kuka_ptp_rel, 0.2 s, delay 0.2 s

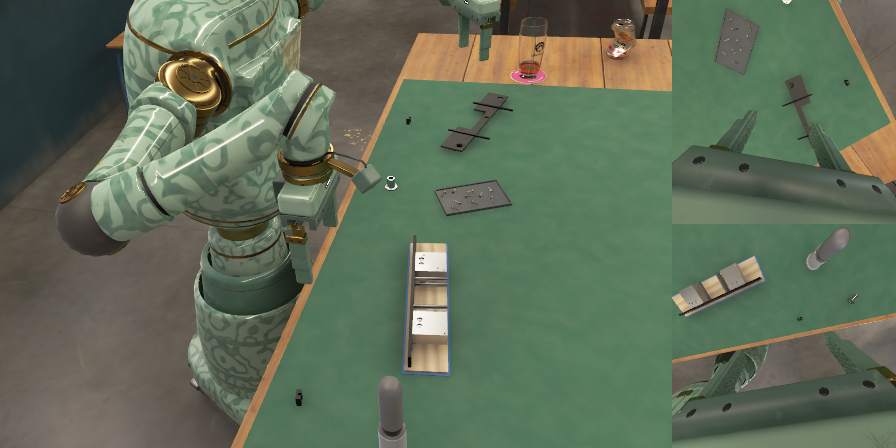R joints 62 87 -30 118 156 -143 88, 364 -439 298, 0 0 -100, 0 -100 0, 110. L joints 106 56 -83 102 140 -126 129, 494 296 271, 0 0 -100, -60 80 0, 74. Torso joints 280. Base. Camera 616 -1056 856, -27 74 -62, 96 27 -9

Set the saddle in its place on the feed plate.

R: PTP_REL {A1 0.02, A2 0.01, A3 0.00, A4 0.04, A5 0.03, A6 -0.02, A7 0.05}
L: PTP_REL {A1 -4.37, A2 2.44, A3 -0.02, A4 -1.93, A5 -6.09, A6 5.03, A7 -0.22}
L: GRIP(55.4)
